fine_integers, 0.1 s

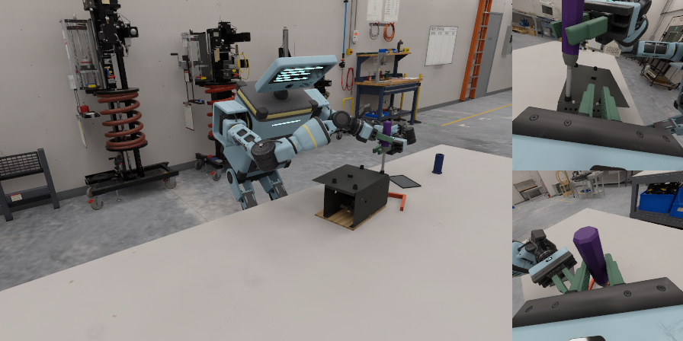R 628 143 298, 53 76 -36, 82 -57 0, 27. L 562 179 225, 3 -99 -13, -100 -3 0, 14. Base. Camera 1352 -924 624, -79 50 -35, 54 84 -4
62777,14259,29785,-19831,-10342,-13534,2732,56182,17938,22461,13347,-12862,11636,1385,0,0,0

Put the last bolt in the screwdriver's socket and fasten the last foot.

62867,14253,29293,-19952,-10355,-13424,5,56228,17946,22399,13344,-12854,11638,1385,-1,8,3
